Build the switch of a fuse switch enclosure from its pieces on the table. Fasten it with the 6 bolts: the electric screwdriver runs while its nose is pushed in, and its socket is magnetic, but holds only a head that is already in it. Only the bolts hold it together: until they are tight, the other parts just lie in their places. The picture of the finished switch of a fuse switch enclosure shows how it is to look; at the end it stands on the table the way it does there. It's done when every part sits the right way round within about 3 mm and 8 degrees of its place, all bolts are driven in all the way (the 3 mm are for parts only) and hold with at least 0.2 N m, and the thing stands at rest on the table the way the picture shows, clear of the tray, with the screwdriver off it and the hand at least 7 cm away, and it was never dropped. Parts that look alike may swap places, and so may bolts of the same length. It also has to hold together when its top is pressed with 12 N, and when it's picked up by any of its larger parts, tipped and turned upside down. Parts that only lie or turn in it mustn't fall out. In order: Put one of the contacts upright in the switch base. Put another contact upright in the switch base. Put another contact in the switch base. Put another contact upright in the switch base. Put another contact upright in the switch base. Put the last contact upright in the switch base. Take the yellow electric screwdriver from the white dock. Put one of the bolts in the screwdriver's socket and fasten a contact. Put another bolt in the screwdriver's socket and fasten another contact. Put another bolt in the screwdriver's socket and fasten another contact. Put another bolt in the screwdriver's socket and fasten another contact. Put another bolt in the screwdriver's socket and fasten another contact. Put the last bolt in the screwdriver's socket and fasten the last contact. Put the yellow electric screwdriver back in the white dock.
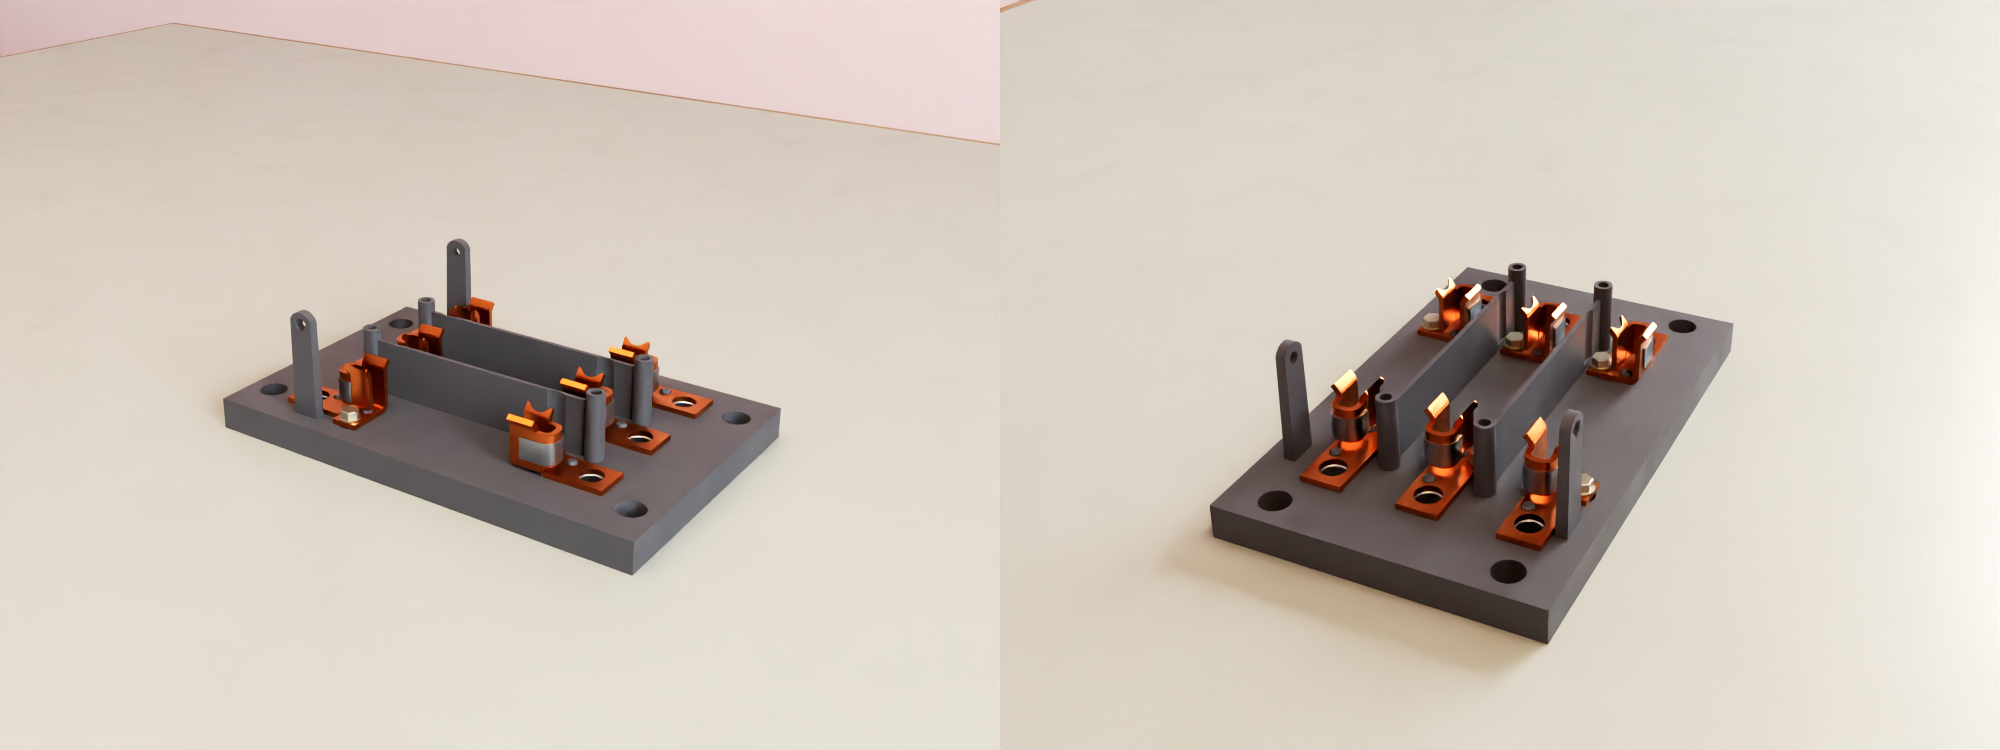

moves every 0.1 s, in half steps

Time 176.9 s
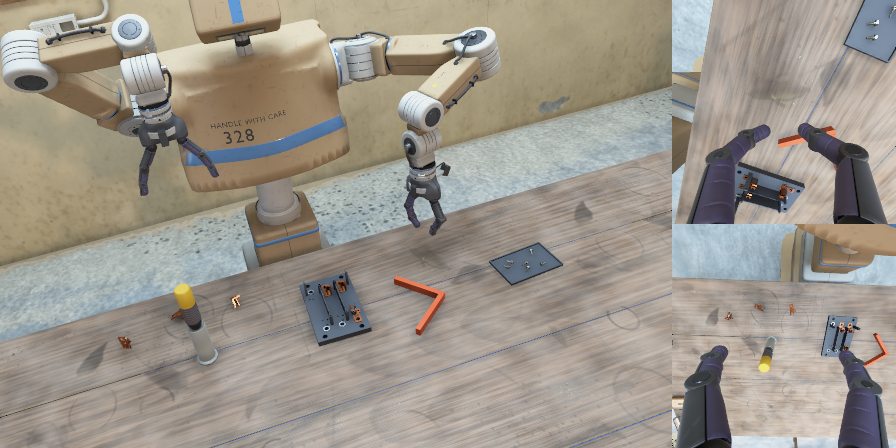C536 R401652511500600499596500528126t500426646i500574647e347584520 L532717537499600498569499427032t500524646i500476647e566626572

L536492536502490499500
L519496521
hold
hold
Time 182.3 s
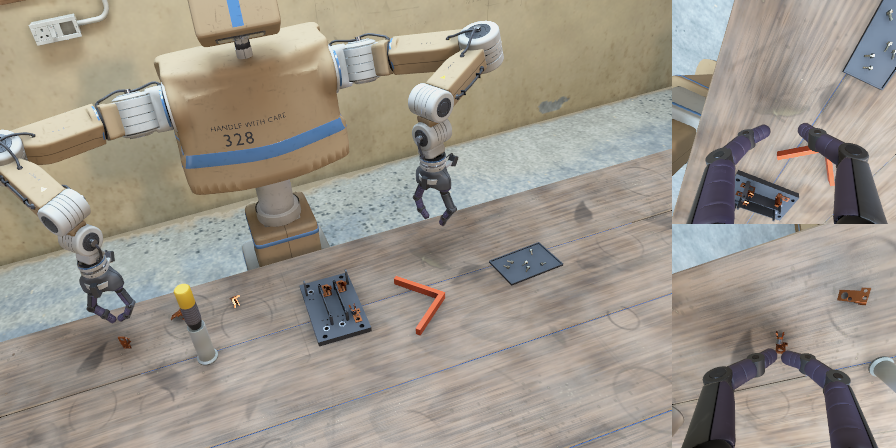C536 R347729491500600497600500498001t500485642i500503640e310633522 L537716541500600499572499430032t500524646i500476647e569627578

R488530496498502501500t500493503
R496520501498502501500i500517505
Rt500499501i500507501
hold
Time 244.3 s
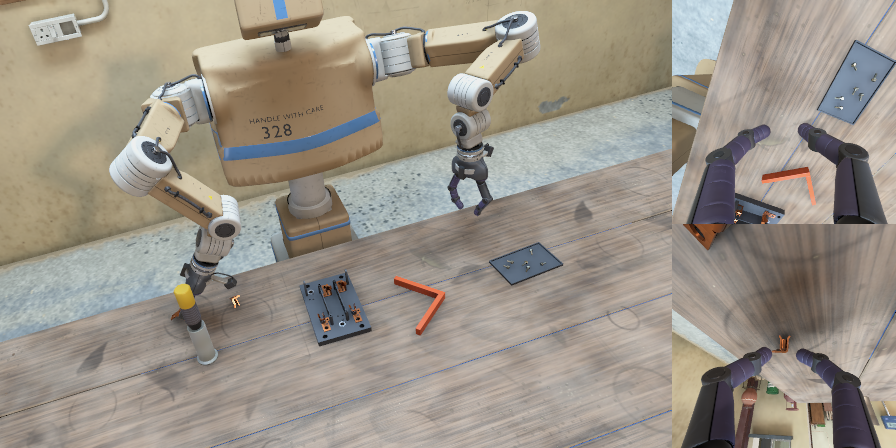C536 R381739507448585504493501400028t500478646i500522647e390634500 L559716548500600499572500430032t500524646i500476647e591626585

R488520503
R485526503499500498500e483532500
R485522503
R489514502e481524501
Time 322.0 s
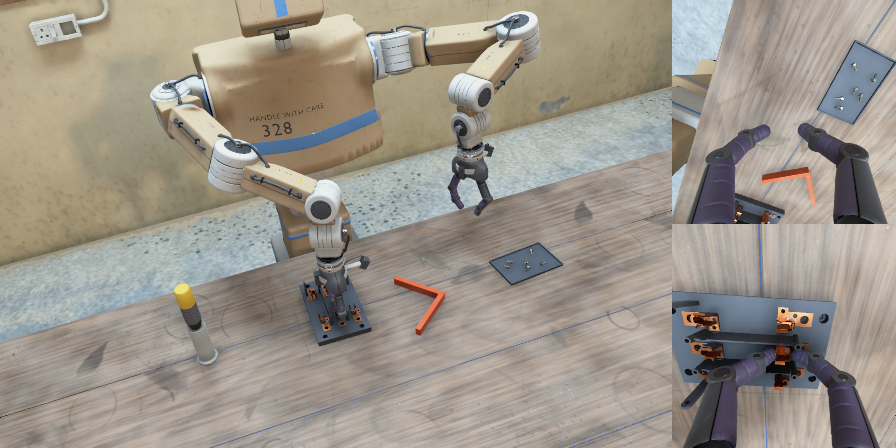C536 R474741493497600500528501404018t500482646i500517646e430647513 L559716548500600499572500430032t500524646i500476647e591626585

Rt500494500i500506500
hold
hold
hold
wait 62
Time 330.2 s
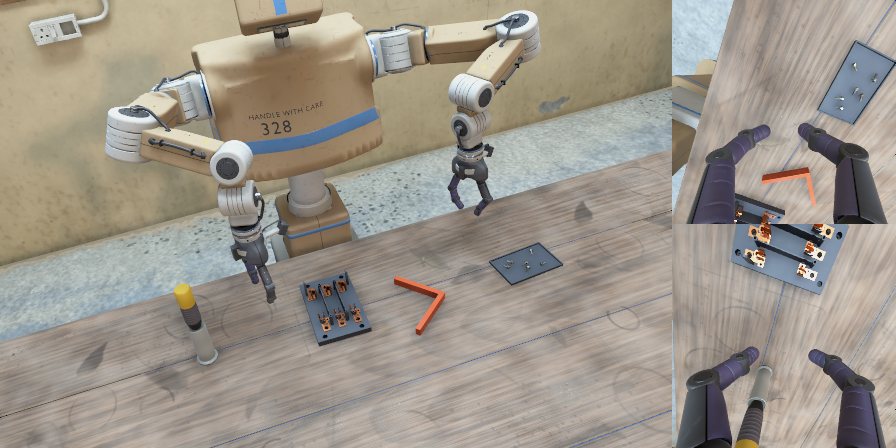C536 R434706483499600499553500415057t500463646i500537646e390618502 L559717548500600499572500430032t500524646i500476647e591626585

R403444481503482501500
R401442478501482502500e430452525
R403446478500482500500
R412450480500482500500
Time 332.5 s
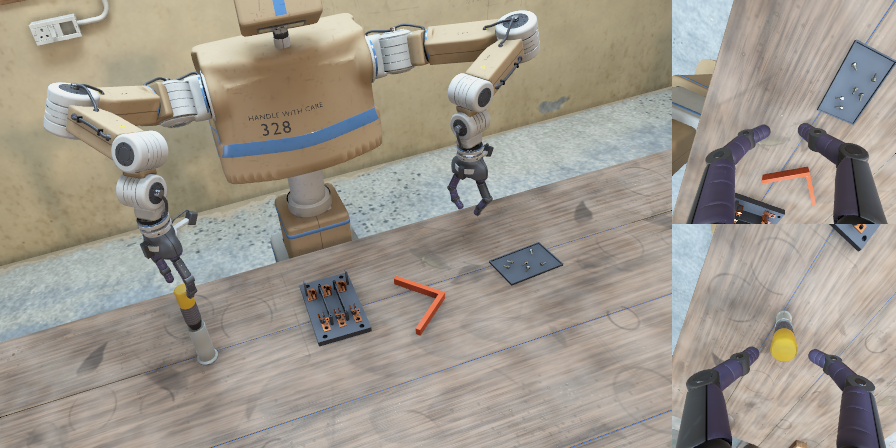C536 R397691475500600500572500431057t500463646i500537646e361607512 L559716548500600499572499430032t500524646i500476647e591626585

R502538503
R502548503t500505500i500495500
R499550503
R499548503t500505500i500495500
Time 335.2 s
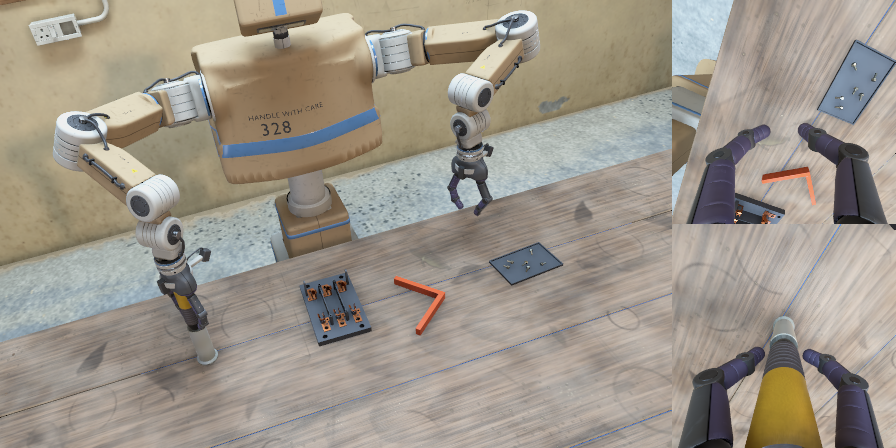C536 R398716475499600499572500431044t500469646i500530646e362621507 L559716548500600499572499430032t500524646i500476647e591626585

R499504503
R498502504
R498500504
hold
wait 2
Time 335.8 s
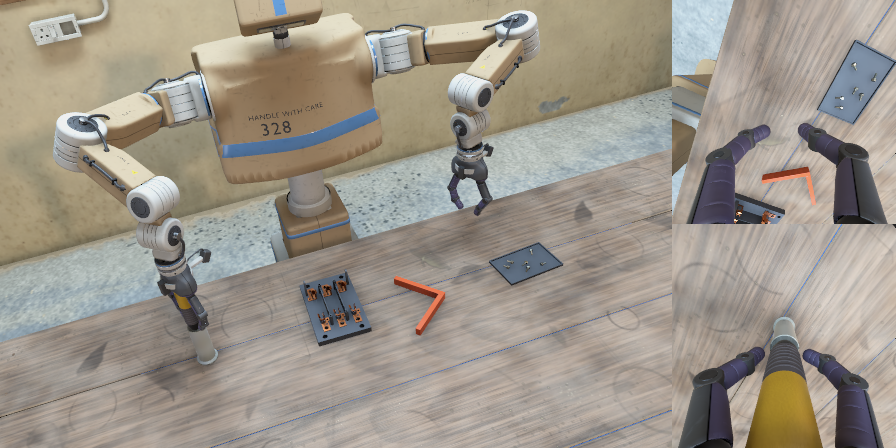C536 R397717475499600499572500431044t500469646i500530646e362621507 L559716548500600499572499430032t500524646i500476647e591626585

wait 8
Rt500505500i500495500
hold
Rt500505500i500495500
Rt500505500i500495500
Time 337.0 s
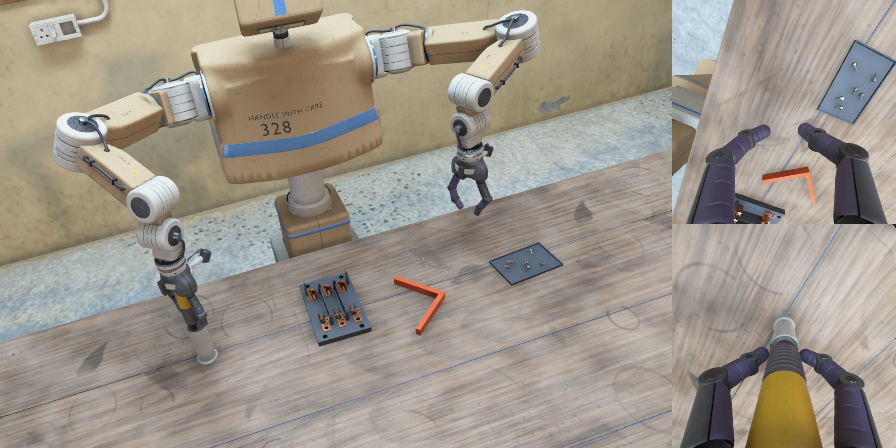C536 R397717475499600499572500431034t500475646i500525646e362621507 L559716548500600499572499430032t500524646i500476647e591626585

Rt500505500i500495500
Rt500505500i500500501
Rt500505498i500491497
Rt500513495i500478492
Rt500521491i500467485
Rt500521491i500468485
Rt500522491i500467485
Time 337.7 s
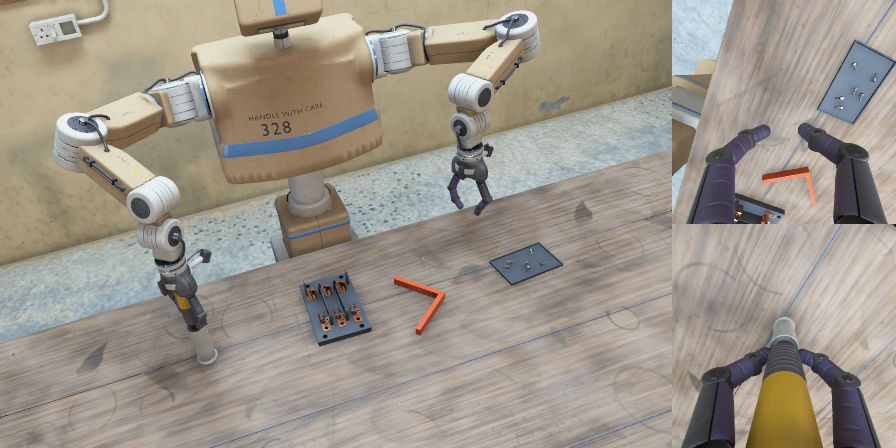C536 R397717475499600499572500431026t500479645i500522646e362621507 L559716548500600499572499430032t500524646i500476647e591626585

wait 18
Lt500503501i500497501
Lt500515504i500485503
Lt500529504i500468503
Lt500539500i500458499
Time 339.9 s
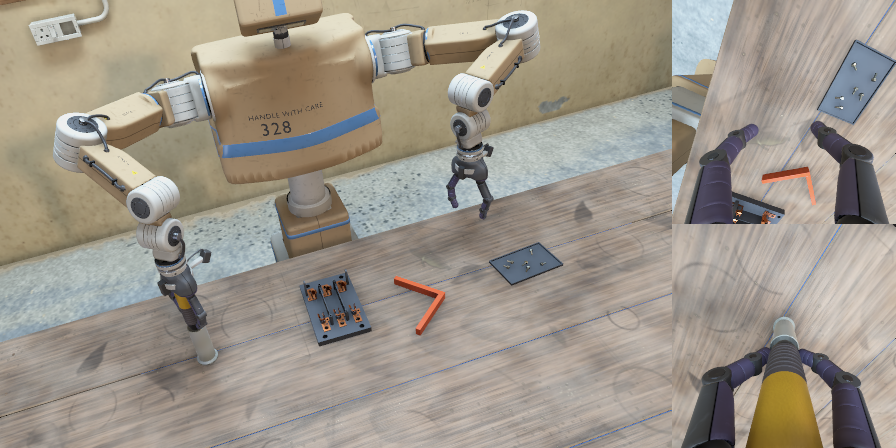C536 R397717475499600499572500431026t500479645i500522646e362621507 L559716548500600499572499430077t500547651i500454651e591626585

Lt500532497i500466497
Li500480496
Lt500510497
Li500497499
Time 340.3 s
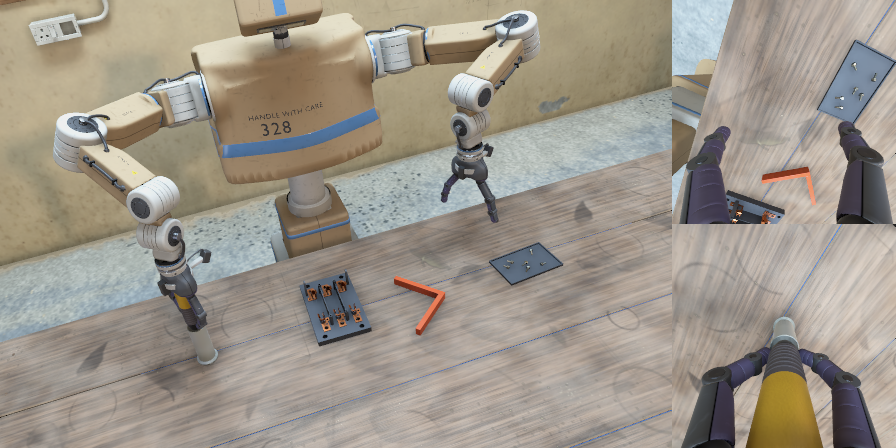C536 R397717475499600499572500431026t500479645i500522646e362621507 L559716548500600499572499430126t500574647i500427647e591626585

hold
Lt500500499
Lt500499500
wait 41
R499492503
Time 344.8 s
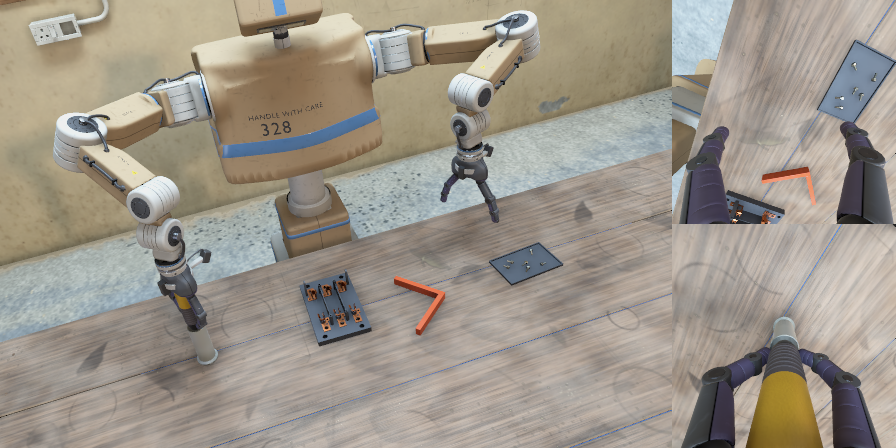C536 R397717475499600499572500431026t500479645i500522646e362621507 L559716548500600499572499430126t500574646i500426647e591626585

R499486503
R499470503
R499452503
R499436503
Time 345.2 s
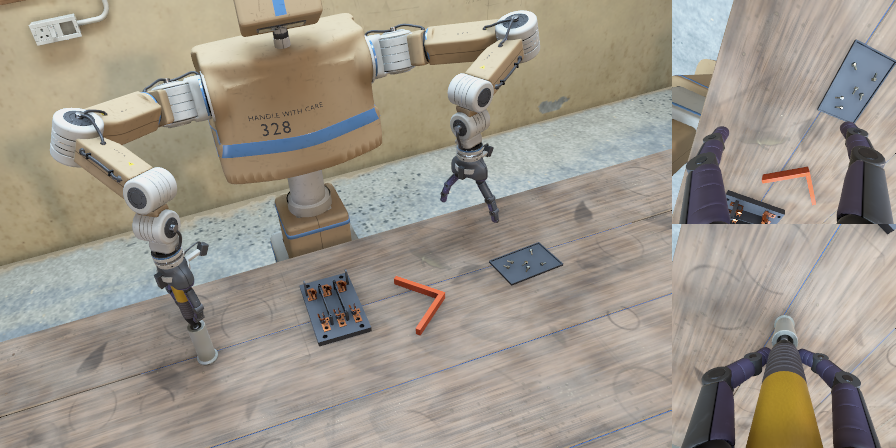C536 R397711475499600499572500431026t500479645i500521646e361619508 L559716548500600499572499430126t500574646i500426647e591626585

R499430503
R501424502
R503416501
R503416501e515454512
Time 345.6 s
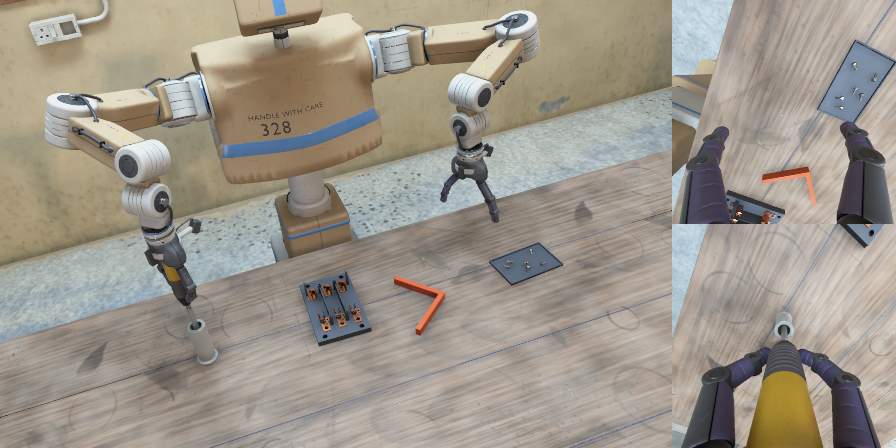C536 R397697475499600499572500431026t500479645i500521646e360612511 L559716548500600499572499430126t500574646i500426647e591626585

R501422502e518448517
R499428503
R499438503e518462512
R498448501
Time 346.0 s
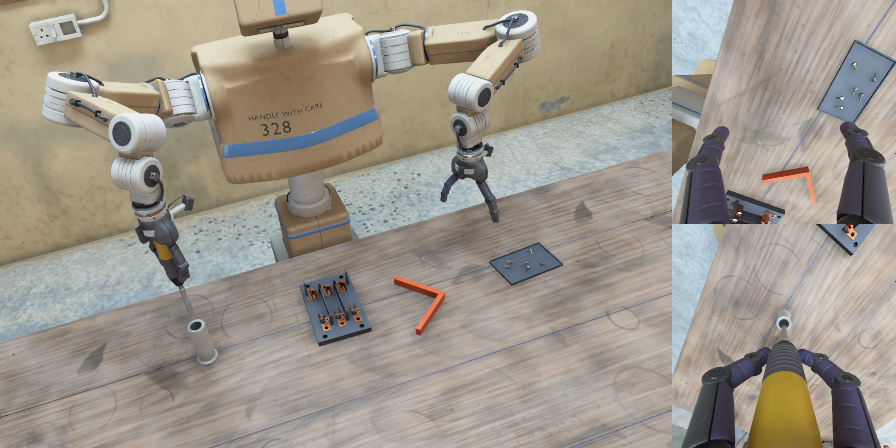C536 R398681475499600499572500431026t500479645i500521646e362602515 L559716548500600499572499430126t500574646i500426647e591626585

R498464501e518474509
R498480501
hold
hold
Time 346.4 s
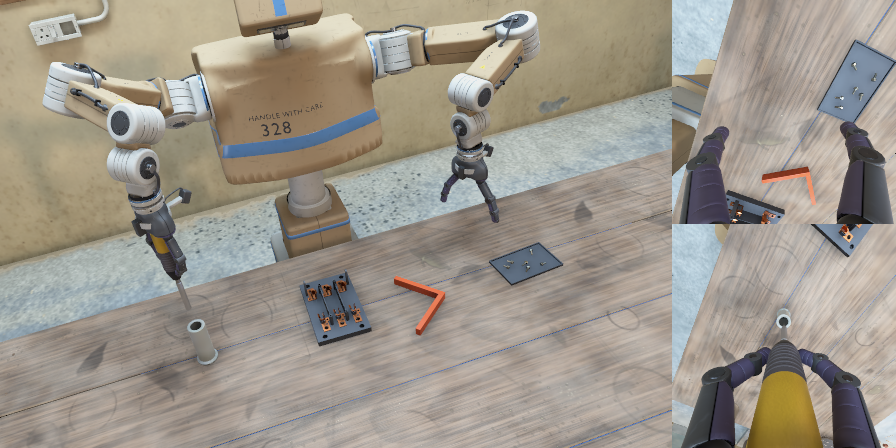C536 R397678475499600499572500431026t500479645i500521646e364599517 L559716548500600499572499430126t500574646i500426647e591626585

hold
hold
B500502500
B500511500
B500525500
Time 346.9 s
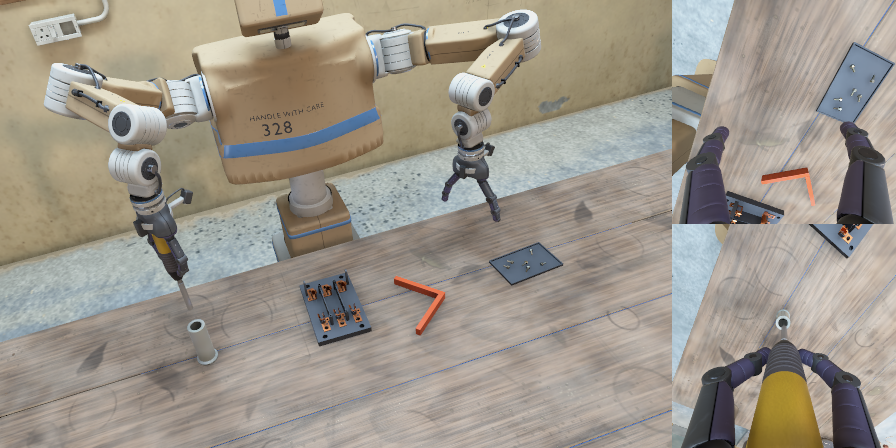C536 R399679475500600500572500431026t500479645i500521646e365599517 L560716549500600499572499430126t500574646i500426647e593626585

B500539500
B500551500
B500558500
B500563500
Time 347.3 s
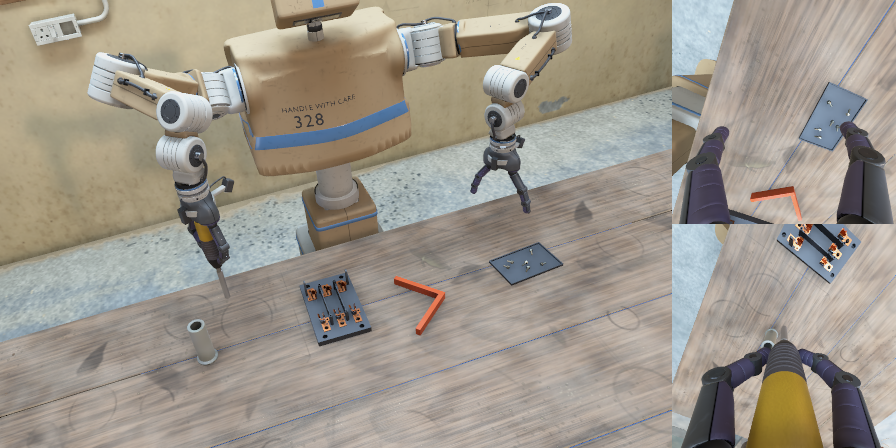C536 R421678482499600499572500431026t500479645i500521646e384599522 L582716555500600499572500431126t500574646i500426647e611626591

B500563500
B500558501
B500550501
B500538500
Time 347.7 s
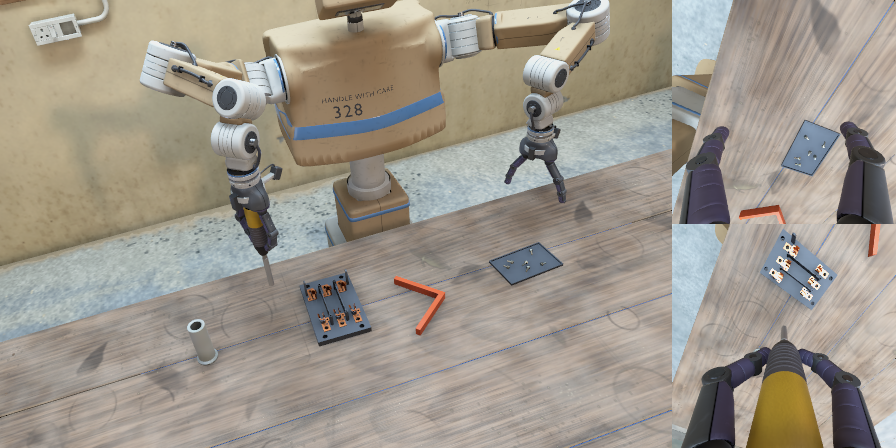C536 R443678488499600499572500431026t500479645i500521646e407599529 L604717561500600499572500431126t500574646i500426647e634626598

B500522500
hold
hold
hold
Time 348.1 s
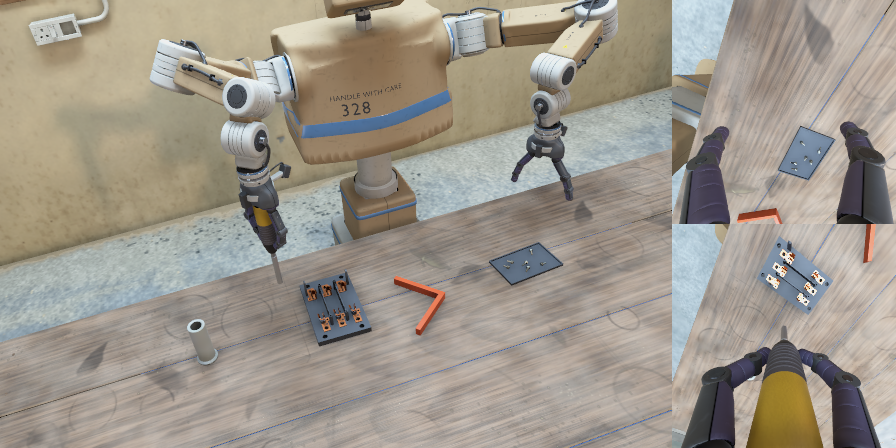C536 R445679489499600499572500431026t500479645i500521646e412599531 L606716562500600499572499430126t500574646i500426647e639626599

hold
hold
hold
hold
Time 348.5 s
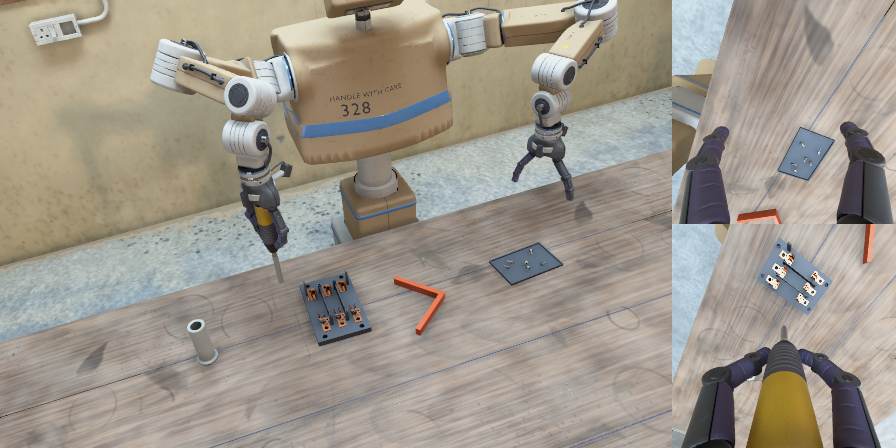C536 R446678489499600499572500431026t500479645i500521646e412599530 L607716562500600499572500431126t500574646i500426647e639626599

hold
hold
hold
hold
hold
hold
hold
hold
hold
hold
hold
hold
hold
hold
hold
hold
hold
hold
hold
hold
hold
hold
hold
hold
hold
hold
Ri500467484
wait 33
Lt500499500i500501500
R504498507499498496500 L498502497500502500500t500487500i500512500
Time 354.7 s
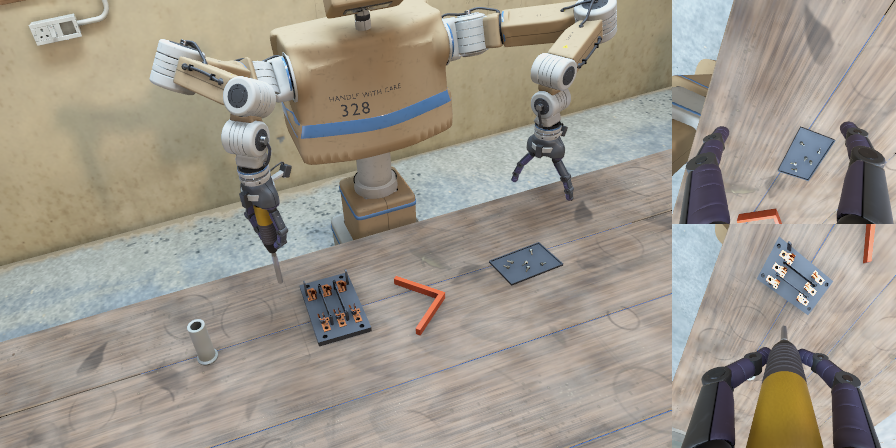C536 R446679489499600499572500431026t500479645i500521646e412599530 L607716562500600499572499431126t500574646i500426647e639626599

R512504514499494491500 L497506485500504500500
R527514525499488481500 L493518464500508500500t500489499i500510499
R545524537499480469500 L489530445500514500500t500493500i500510499
R560536549500476457500 L487542427500518500500t500495500i500511500
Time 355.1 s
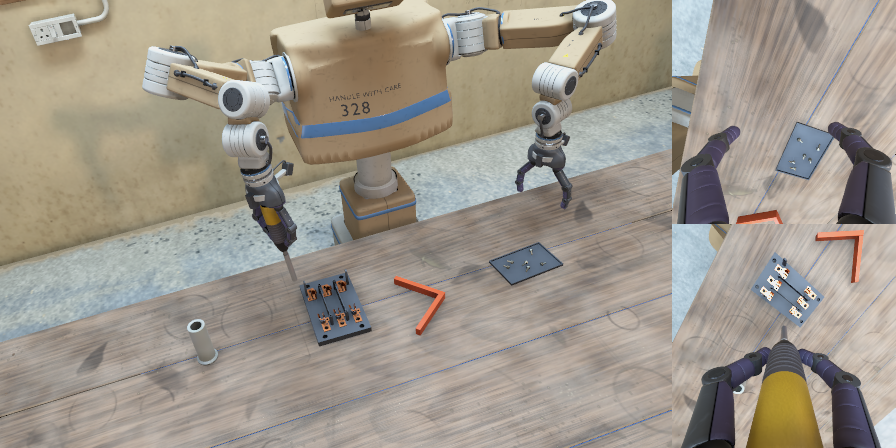C536 R452682493512599499577490437026t500479645i500521646e405603532 L606721555500600500568500426101t500559646i500441647e636628592

R569544560500480447500 L485548416497520499500t500495500i500512500
R573550562505488446500 L483552415497520499500t500495500i500512498
R571552558509496448500e449574510 L483552417497520499500t500493500i500512494
R567554553514508452500 L486550425497520499500t500492500i500513488
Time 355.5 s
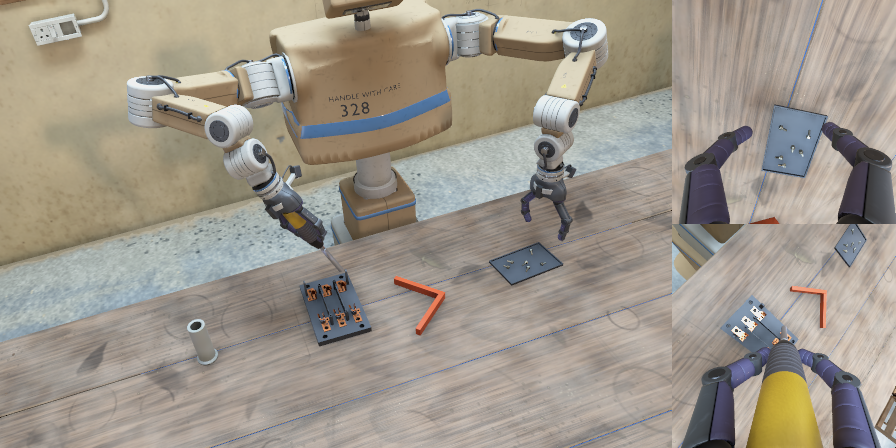C536 R467693504545589504575465444026t500479646i500521646e391618534 L603731538499600500557501418078t500552646i500457644e627634577

R567560556519516453500 L489550430497518499500t500492499i500512487
R565562560523524458500 L492548445497514499500t500492495i500511490
R564560563525532462500 L494542463497508499500t500492492i500510495
R565558567530538463500 L498532482497504499500t500491489i500509498
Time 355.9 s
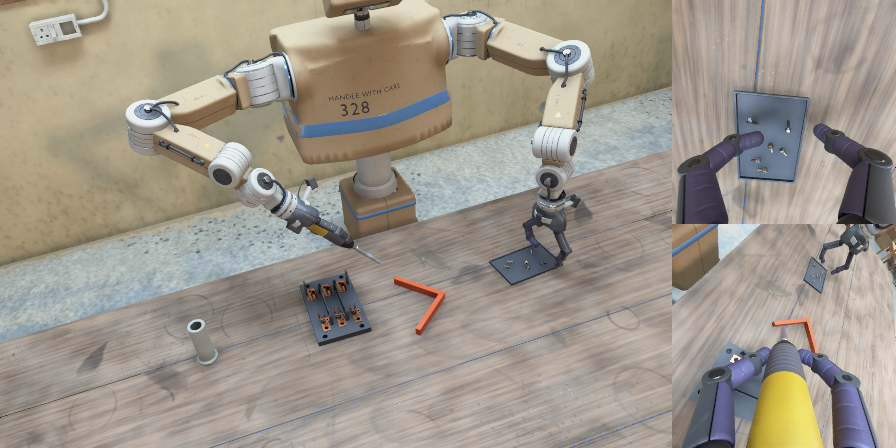C536 R482706516570572507553456428026t500478646i500521646e386633535 L601742526499600500548501412052t500541641i500472631e616641568

R565558567533540463500 L499520496t500489489i500512500
R564560570533540463500 L501510502t500491492i500507500
R563560571533542466500 Lt500493496i500505500
R565560575534544465500 Lt500495499i500504500
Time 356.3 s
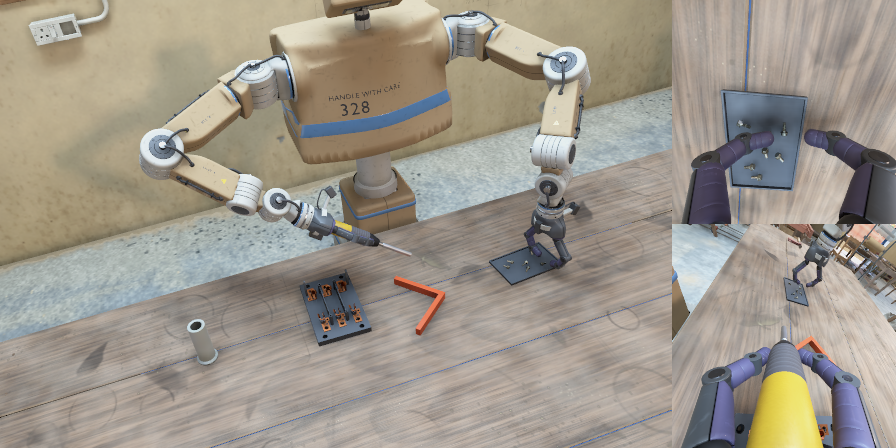C536 R494717528584554501524464410026t500478646i500521646e389651534 L600745525500600499547500412031t500529630i500482631e615643567

R569564581538546463500 Lt500495500i500503500
R564562577537542465500 L499498503t500491500
R555554571534538468500 Lt500494500
R540538552524528474500 Lt500495500
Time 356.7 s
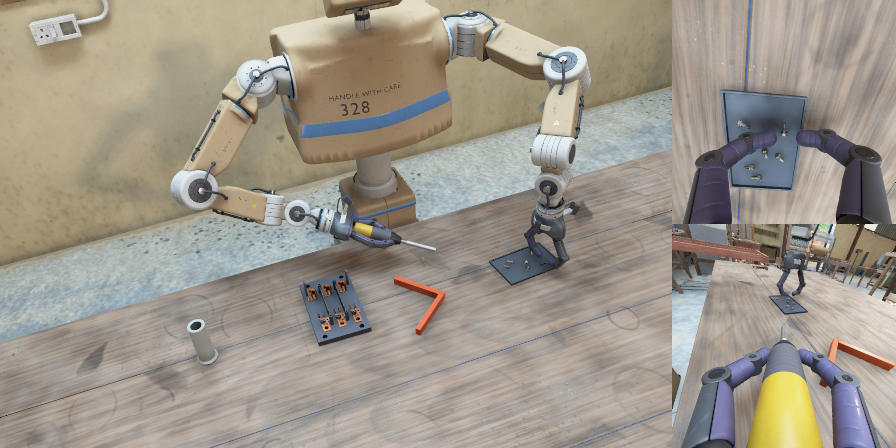C536 R509731544593532484486491401026t500478646i500521646e399678540 L600745525500600499548499412019t500520630i500485631e615643567

R527526537517518482500 Lt500496500
R513512520508510490500 Lt500501500i500501500
R506504508 Lt500500499i500503498
Lt500499499
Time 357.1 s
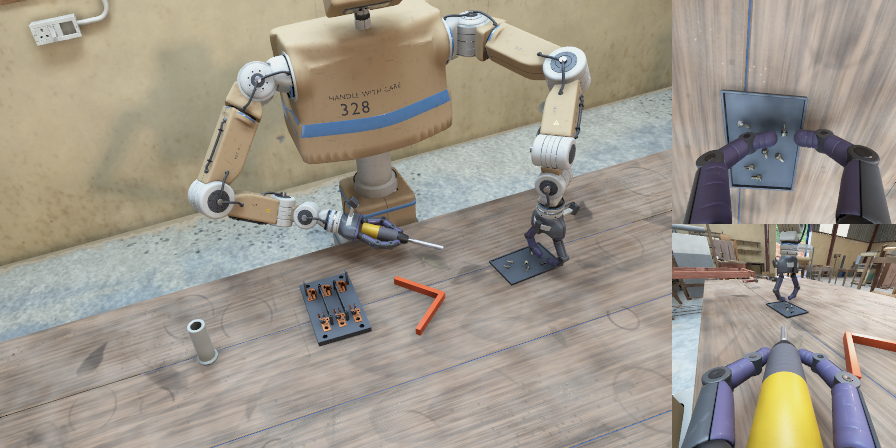C536 R513735548594525478477500403026t500478646i500521646e404688547 L600745525500600499548499412016t500519630i500486630e615643567

Li500502499
hold
Lt500498501i500497502
hold
R499496503 Li500498501
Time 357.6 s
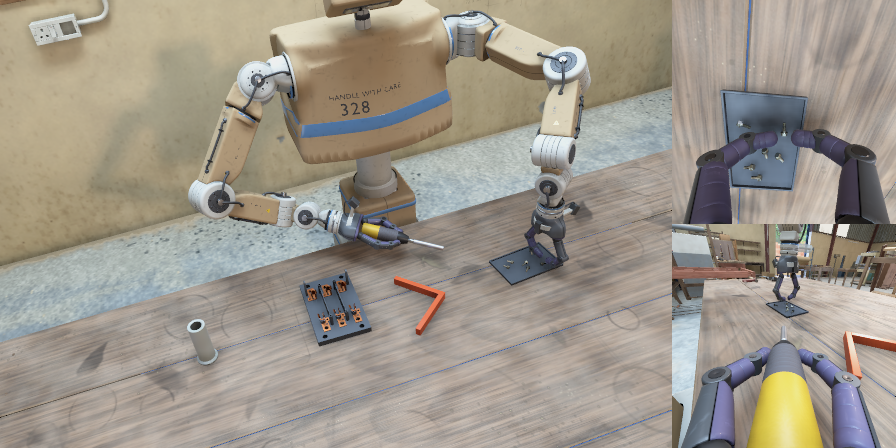C536 R513735548594525478477500403026t500479646i500521646e404688547 L600745525500600499548499412014t500515630i500485631e615643567

hold
hold
hold
hold
hold
hold
hold
hold
hold
hold
Ri500468485
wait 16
L499498503500498500500
L501500502500492500500
L501502502500486500500
L501506502500482500500
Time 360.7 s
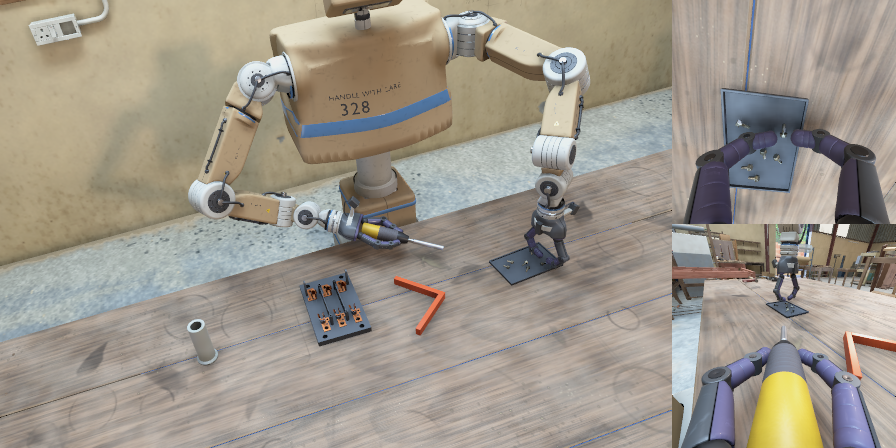C536 R513735548594525478477500403026t500479646i500521646e404688547 L601745525500600499552500415013t500515630i500485631e615644567

L501508502500480500500
L499510503500486500500
L499510503
L501508502500498500500
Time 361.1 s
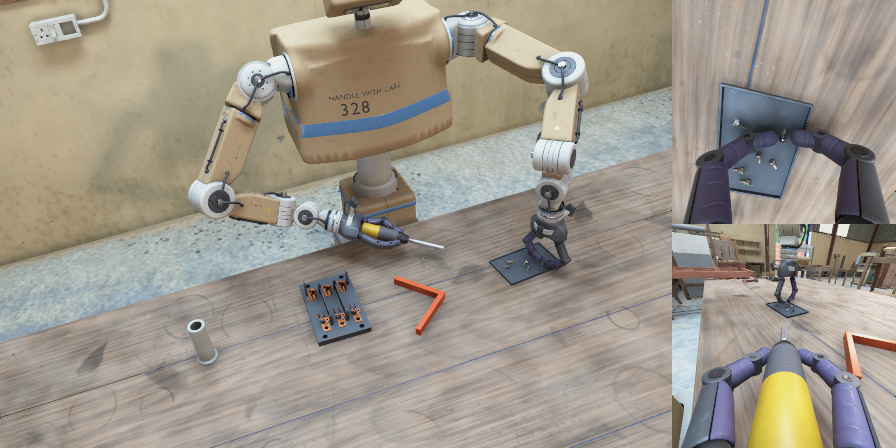C536 R513735548594525478477500403026t500479646i500521646e404688547 L601748525500600500560500420013t500515630i500485631e614646567

L501506502
Lt500501500
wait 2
Lt500502502
hold
Lt500502503
hold
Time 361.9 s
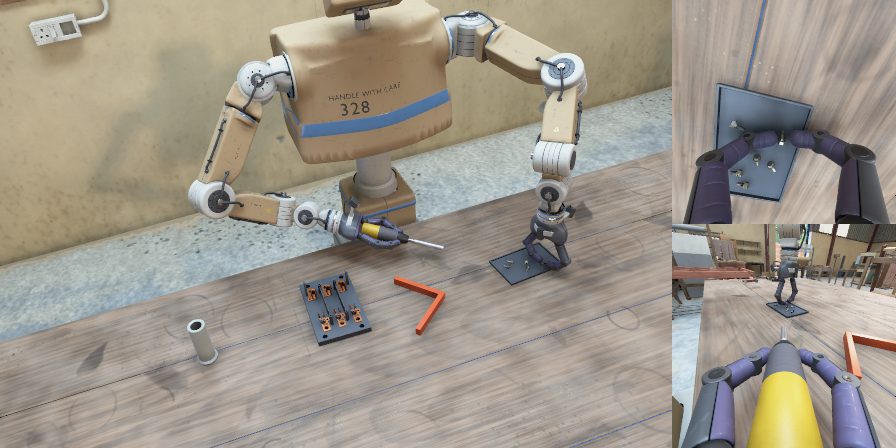C536 R513735548594525478477500403026t500479646i500521646e404688547 L601749524500600499561500420013t500514629i500485631e614647567

Lt500503503
hold
Lt500497502i500505500
Lt500499500i500503498
Lt500497499i500506497
Lt500498499i500505498
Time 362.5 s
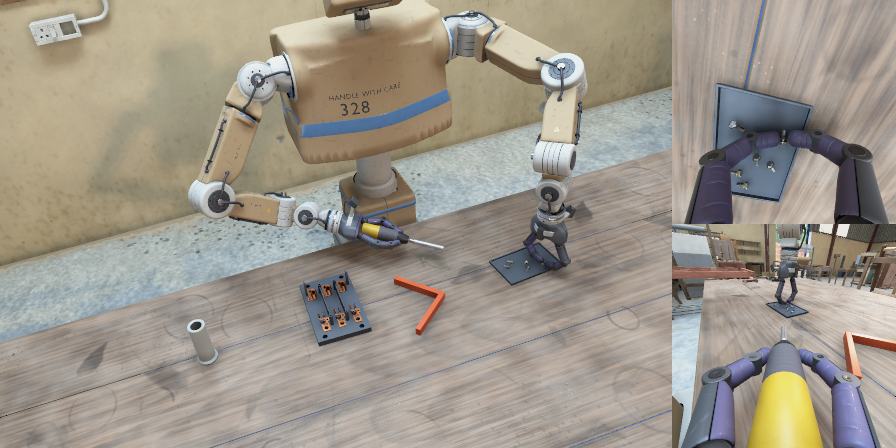C536 R513735548594525478477500403026t500479646i500521646e404688547 L601749524500600499561500420006t500512629i500489629e614647567

Li500504499
Lt500498500
Lt500498500i500502500
L498498504i500502500
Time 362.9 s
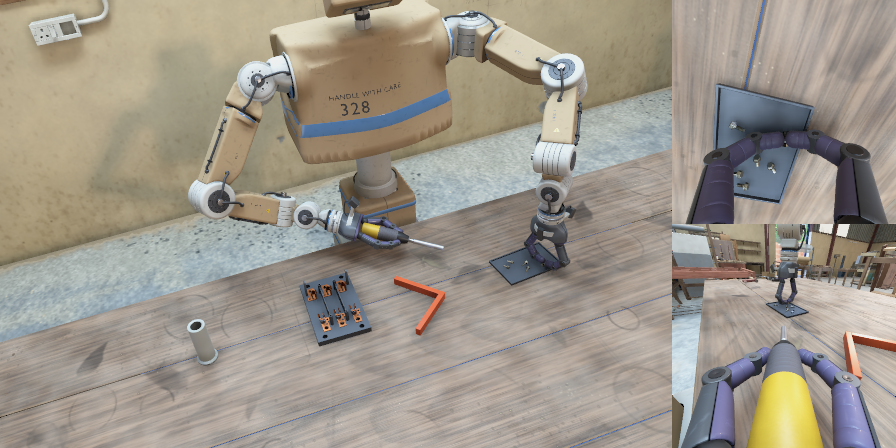C536 R513735548594525478477500403026t500479646i500521646e404688547 L601749524500600500561500420000t500509628i500493628e614647567

L497498507t500501502i500497502
L499496503t500502502i500496502
Lt500502502
Lt500502502i500499501
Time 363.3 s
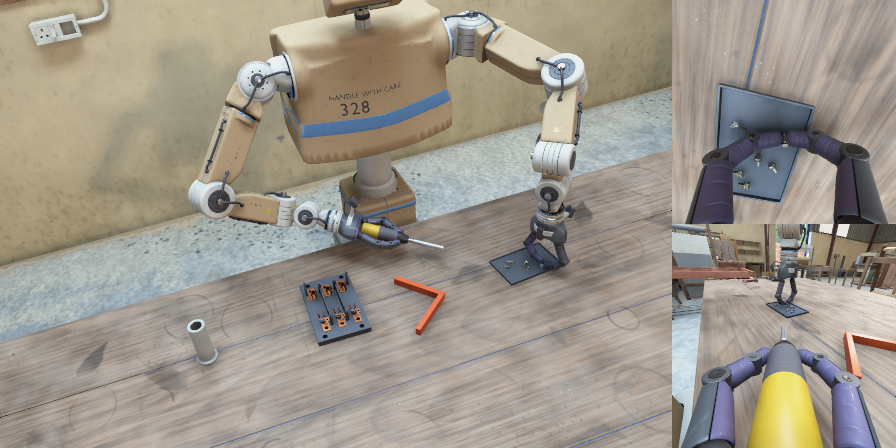C536 R513735548594525478477500403026t500479646i500521646e404688547 L601749525500600500561500420003t500510630i500490630e614647567

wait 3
L499500503
L498500504
L496500505t500502502
L496502508
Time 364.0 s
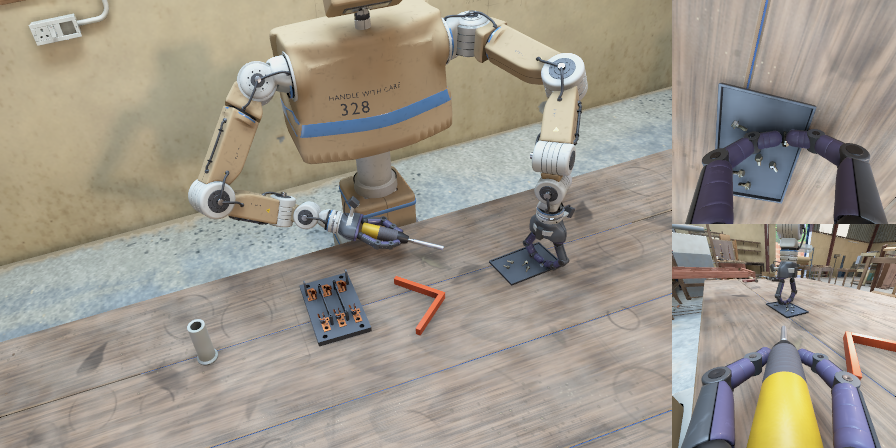C536 R513735548594525478477500403026t500479646i500521646e404688547 L601749525500600499561500420004t500511630i500490631e614647567

Lt500495500i500505500
hold
Lt500495500i500505500
Lt500500499i500502498
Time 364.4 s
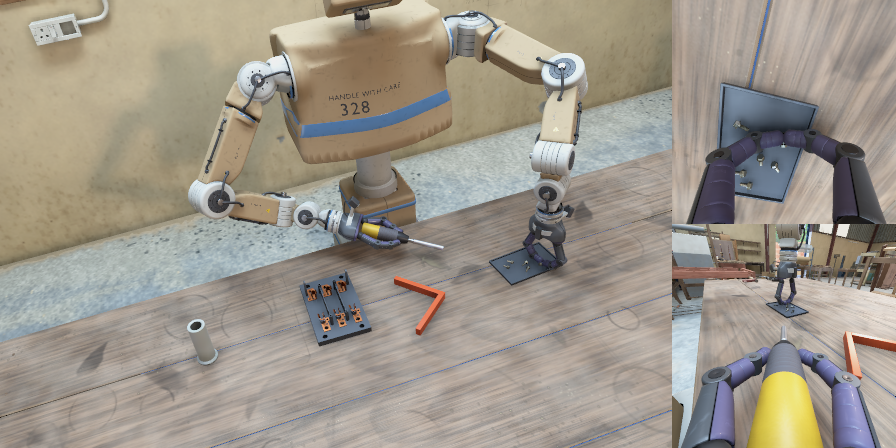C536 R513735548594525478477500403026t500479646i500521646e404688547 L600749525500600499561500420000t500507631i500492631e615647567

L499498503t500499497i500505496
L499492503
L493484504500504500500t500497498i500505498
L484478508500508500500t500496499
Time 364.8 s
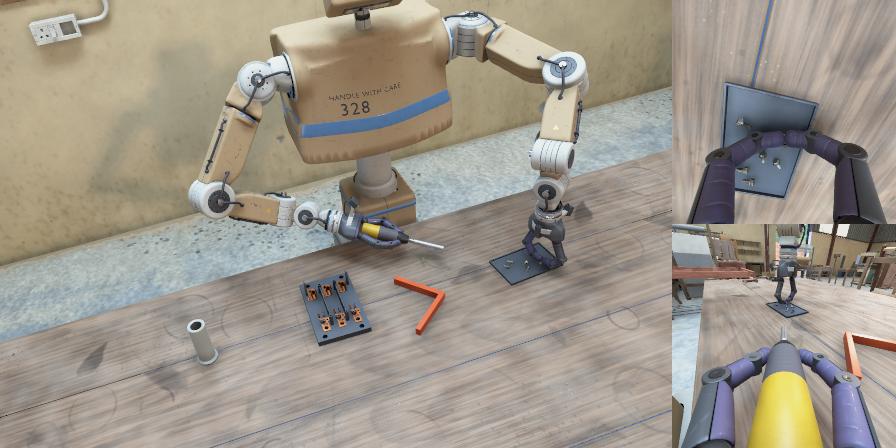C536 R513735548594525478477500403026t500479646i500521646e404688547 L599747526500600500559500419000t500508629i500493630e615646568

L463480513500520500500
L440486519500532500500
L422492524500542500500i500505497
L410496524500550500500
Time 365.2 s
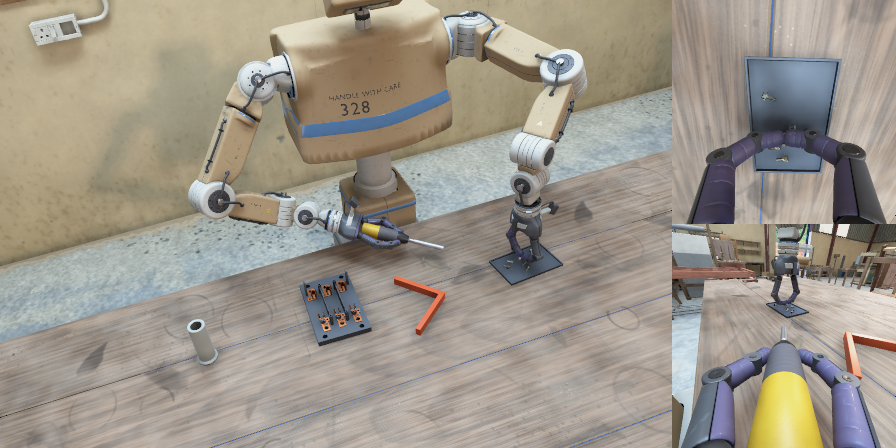C536 R513735548594525478477500403026t500479646i500521646e404688547 L587745529500600499538499408000t500507630i500493631e613644566

L412496523500550500500
L415496524501548502500
L416498525501546502500
L414500527501548502500
